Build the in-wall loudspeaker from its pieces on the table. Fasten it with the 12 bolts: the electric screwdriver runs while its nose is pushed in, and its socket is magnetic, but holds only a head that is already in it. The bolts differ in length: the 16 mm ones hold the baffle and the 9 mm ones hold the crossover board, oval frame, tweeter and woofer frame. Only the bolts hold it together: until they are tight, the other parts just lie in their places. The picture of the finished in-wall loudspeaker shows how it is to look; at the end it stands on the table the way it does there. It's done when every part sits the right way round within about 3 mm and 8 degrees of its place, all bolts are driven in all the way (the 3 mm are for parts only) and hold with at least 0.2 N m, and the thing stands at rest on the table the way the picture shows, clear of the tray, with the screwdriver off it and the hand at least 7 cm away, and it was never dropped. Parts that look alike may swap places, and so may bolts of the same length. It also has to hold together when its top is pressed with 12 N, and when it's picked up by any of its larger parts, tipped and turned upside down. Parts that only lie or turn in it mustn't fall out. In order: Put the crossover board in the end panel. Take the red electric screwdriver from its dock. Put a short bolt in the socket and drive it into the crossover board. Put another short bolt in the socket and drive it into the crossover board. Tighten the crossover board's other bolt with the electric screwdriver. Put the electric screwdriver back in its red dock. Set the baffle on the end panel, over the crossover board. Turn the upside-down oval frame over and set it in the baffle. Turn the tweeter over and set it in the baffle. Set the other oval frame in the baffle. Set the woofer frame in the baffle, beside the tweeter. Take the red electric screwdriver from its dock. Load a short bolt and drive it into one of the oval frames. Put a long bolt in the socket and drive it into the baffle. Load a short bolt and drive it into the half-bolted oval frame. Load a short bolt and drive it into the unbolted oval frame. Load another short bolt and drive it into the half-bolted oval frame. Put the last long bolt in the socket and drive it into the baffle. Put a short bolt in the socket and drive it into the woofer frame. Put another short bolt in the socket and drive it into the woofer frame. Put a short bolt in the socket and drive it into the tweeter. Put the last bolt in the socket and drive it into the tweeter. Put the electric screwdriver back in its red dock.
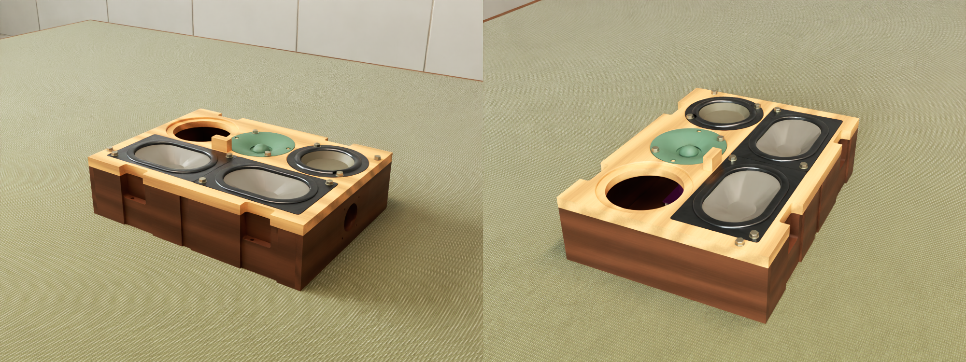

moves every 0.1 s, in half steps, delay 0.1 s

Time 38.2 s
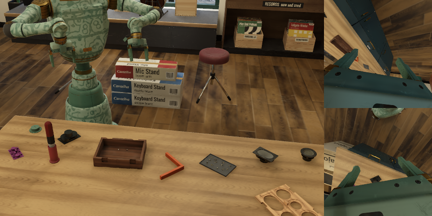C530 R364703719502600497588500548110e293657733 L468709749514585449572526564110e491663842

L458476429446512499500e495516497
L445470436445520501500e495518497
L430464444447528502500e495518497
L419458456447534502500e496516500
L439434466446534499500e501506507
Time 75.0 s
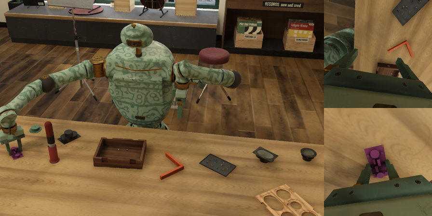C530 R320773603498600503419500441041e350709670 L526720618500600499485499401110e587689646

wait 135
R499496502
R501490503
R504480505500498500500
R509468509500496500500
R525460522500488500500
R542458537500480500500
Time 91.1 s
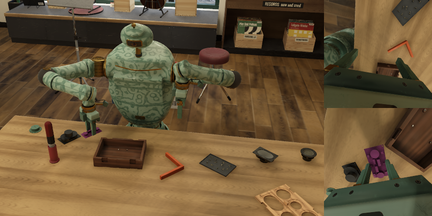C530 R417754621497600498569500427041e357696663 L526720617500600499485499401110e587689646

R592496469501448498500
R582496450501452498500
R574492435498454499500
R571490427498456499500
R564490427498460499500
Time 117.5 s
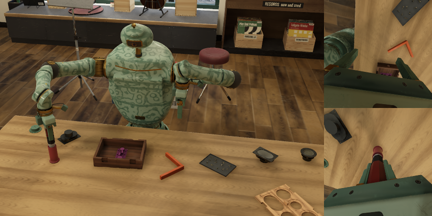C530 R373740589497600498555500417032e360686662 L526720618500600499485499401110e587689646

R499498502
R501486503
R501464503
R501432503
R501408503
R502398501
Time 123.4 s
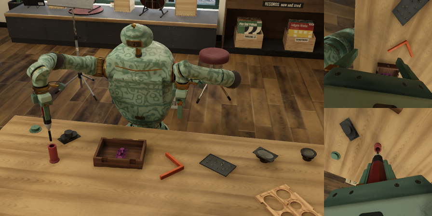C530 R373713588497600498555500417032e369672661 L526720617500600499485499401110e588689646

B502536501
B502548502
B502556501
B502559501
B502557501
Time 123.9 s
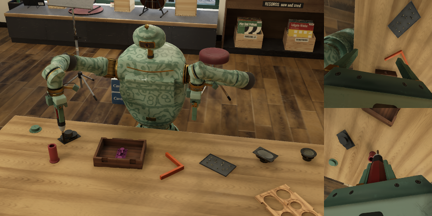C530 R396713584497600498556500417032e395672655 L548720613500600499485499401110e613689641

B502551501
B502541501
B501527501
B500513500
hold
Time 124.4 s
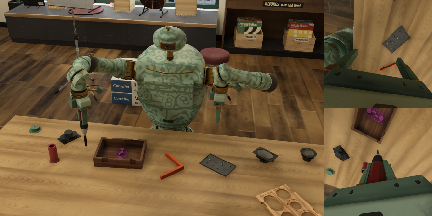C530 R417712579496600498556500417032e412672651 L569720609500600499485499401110e630689638

hold
hold
hold
hold
hold
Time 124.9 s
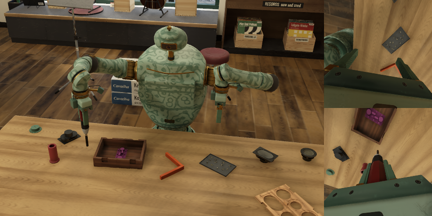C530 R417713579497600498556500417032e413672651 L570720609500600499485499401110e631689637

hold
hold
hold
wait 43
L502504496
L505514489
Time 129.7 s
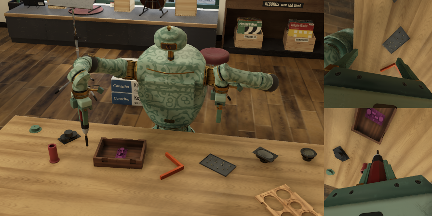C530 R417713579497600498556500417032e413672651 L569720609500600499485499401110e631689637

L509530473
L513542457
L515554445
L515562440
L516566438
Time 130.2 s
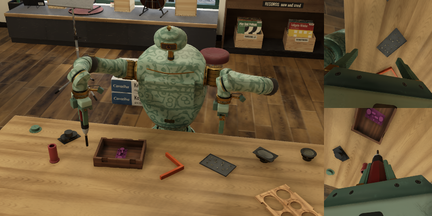C530 R417713579497600498556500417032e413672651 L572730599500600500485500401110e631693636

L516566438
L517562441
L517556446
L512540459
L507524472
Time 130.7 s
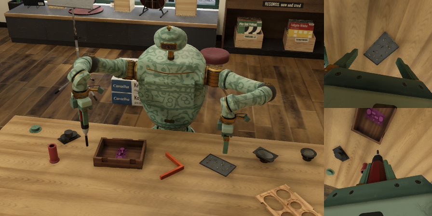C530 R417713579497600498556500417032e413672651 L576747583500600500485500401110e629700633

L504508488
L502502496
L502498501498500499500
hold
L499498502
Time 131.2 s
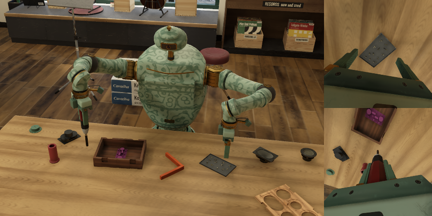C530 R417713579497600498556500417032e413672651 L577749581501600499485499401110e628702632

hold
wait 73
L501500503500502500460
L498506508500510500460
L495516513500520500460
L489536521499540502460
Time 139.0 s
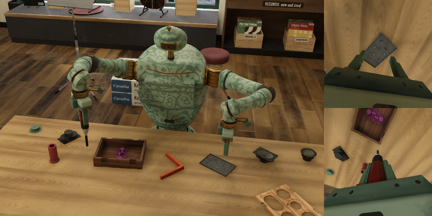C530 R417713579497600498556500417032e413672651 L576750581501600499481499402069e628702632

L485554526499560502460
L482556527500562500478
L484548523500552500500
L489534517500532500500
L495520509499514502500
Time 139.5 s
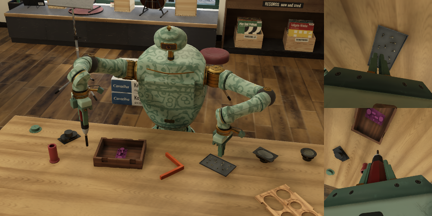C530 R417713579497600498556500417032e413672651 L572762587500600499439499421006e629706633

L501508503
L502504501
hold
hold
L499498502
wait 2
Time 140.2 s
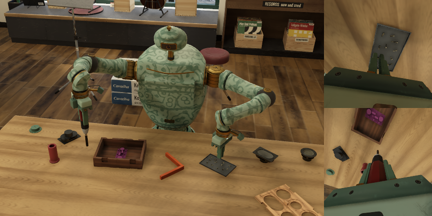C530 R417713579497600498556500417032e413672651 L571765587499600499437498422006e629708633

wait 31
L502500501
L503504499
L504508500
L504510500
L505508498
L504508497498502499500
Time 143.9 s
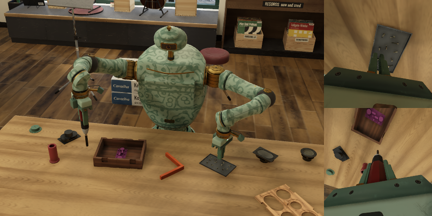C530 R417713579497600498556500417032e413672651 L572767587499600499437499422006e629709633

L504508497
L504510500
L504510500
L504510500
L502510501
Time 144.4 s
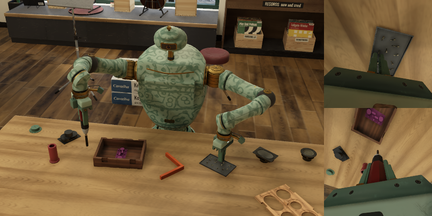C530 R417713579497600498556500417032e413672651 L573769586499600498436498423006e629710634

L499510502
L496510503
hold
L501498503
hold
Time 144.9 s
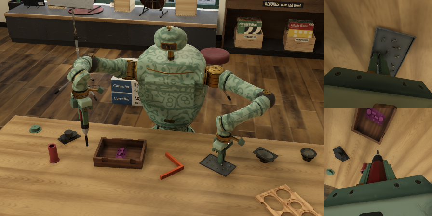C530 R417713579497600498556500417032e413672651 L573771586499600498436498423006e629711634

hold
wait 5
L500500500
L498500499
hold
hold
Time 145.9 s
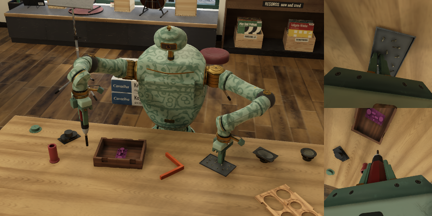C530 R417713579497600498556500417032e413672651 L573771586499600498436498423007e629711633

L499502502500500500497
hold
hold
hold
hold
L500502500500500500497
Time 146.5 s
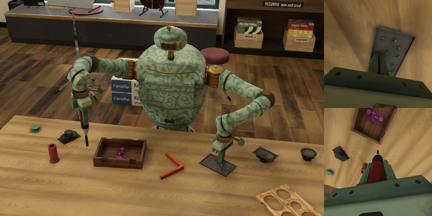C530 R417713579497600498556500417032e413672651 L573771586500600499436499423002e629711633

hold
hold
L500502500500500500504
hold
hold
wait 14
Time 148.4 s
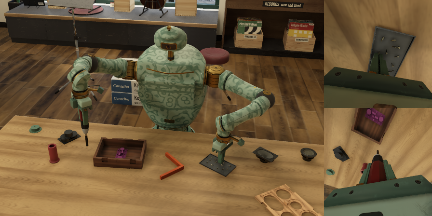C530 R417713579497600498556500417032e413672651 L573771586500600499436499423002e629711633

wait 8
R504496502 L501500503
R512496504 L499496502
R525496508500498500500 L499488502499500502500
R543494513500496500500 L494476504500506504500
R559492517500496500500 L486470506500518509500
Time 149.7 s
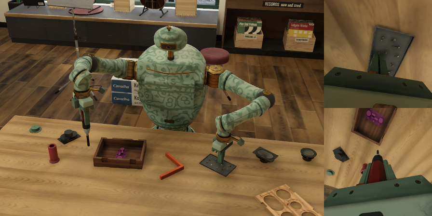C530 R419713580497600498556500417032e412672652 L572771586499600499436499423002e629711633

R574490522500496500500 L470474510498538517500
R581490526501494498500 L458480512496556525500
R588492525501494498500 L446486513492572534500
R591494524501494498500 L439488514487580538500
R591496524 L435488516482582540500
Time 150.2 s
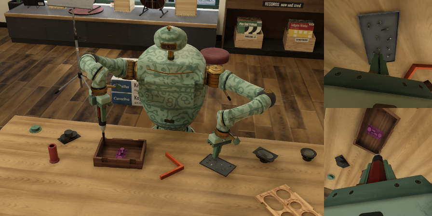C530 R440711585497600498560500420032e414669652 L562765589478598500411480460002e631711635

R587494524500494500500 L435484518475580541500
R584494525500494500500 L436484519469578543500
R584492525501494498500 L436484519464576544500
R584492525501494498500 L437486517459572544500
R587492524 L435484516453568543500
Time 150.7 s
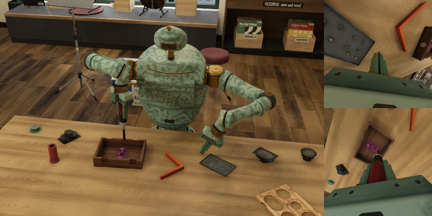C530 R461711590497600498563500423032e419668650 L546761593449586503418450527002e632715637

R587494522498494499500 L435484516449564543500
R587496522498494499500 L437484517444562543500
R585494523500494500500 L439482518439558545500e497530505
R584492525501494498500 L439480518436552546500
R584492525 L438480515432546544500
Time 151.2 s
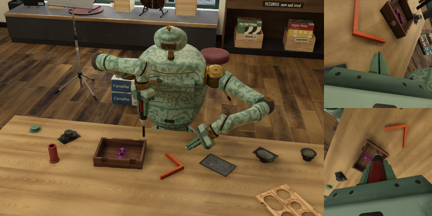C530 R485710597497600498568500426032e432666644 L529756599420560506477460589002e631724638

R582492524500496500500 L437482517430542545500
R578494522500494500500 L439482518427538546500
R570498520 L447482516429530542500
R553502516499496497500 L455480513439520536500
R535506511 L468480510455514526500
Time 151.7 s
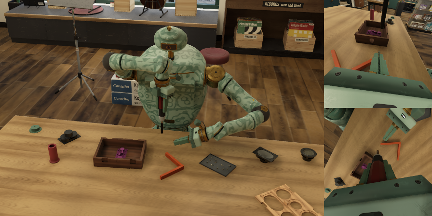C530 R504709601498600498571500429032e443665642 L515753603406533508513514598002e627736640

R519508507 L483482507474508516500
R507510504 L494486504487504507500
R501508503
L499496502
R501498503
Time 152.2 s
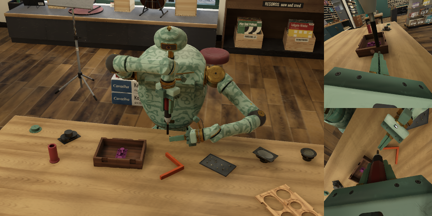C530 R509712603498600497571499430032e446667641 L511749604403522508516538591002e624742641

hold
hold
hold
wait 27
R504498502500484500504
R513502500499452502500
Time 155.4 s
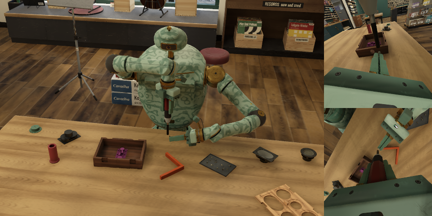C530 R509712603499600497572499431032e446667641 L511749604403522508516537591002e624741640

R518506500499424502500
R513508500500410500500
R504508502 L499496502
R500504504500526500500e496512494
R500498504500592500500
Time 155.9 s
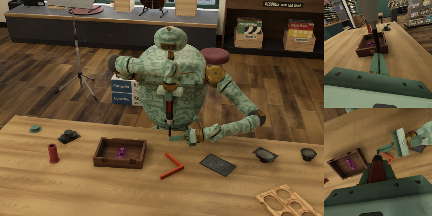C530 R512715603500600497597499475032e449667640 L511749604403522508516537591002e624741640

R500498504500618500500
R498498504500622500500 L499498502502500501500
R498498504500622500500 L499498502506500501500
R500498504500600500500 L501498503513500497500
R500498504500554500500 L501498503522500496500
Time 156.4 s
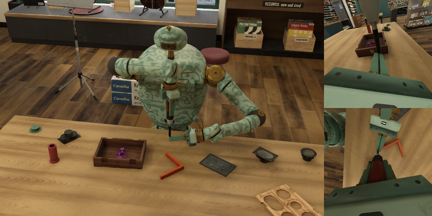C530 R511715603497600499527500404032e448670639 L511749604403522509516534593002e624741640

R501498503500494500500 L500498504529500497500
R499498502501434498500 L502498505531498496500
R502500501501394498500 L502498505531498496500
R502500501500380500500 L502496505530500495500
R502498501501380503500 L500496504526500498500
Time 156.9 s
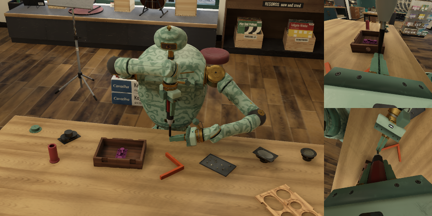C530 R512715603498600497570499429032e448668640 L511749605404523515516506598002e623739639

R502498501502380501500e504498500 L500496504517500498500
R502498501502400501500
R501498503500446500500
R499500502500506500500
R497496501500566500500
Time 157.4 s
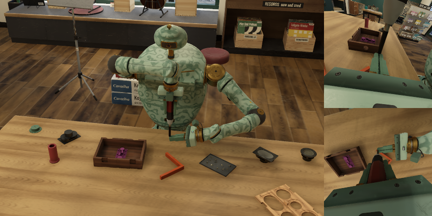C530 R512715604500600496598500482032e448668640 L511749606404523516517498599002e623738639

R497496501500604500500
R498498504500618500500
R498498504500620500500
R498500504500622500500
R499498502500600500500
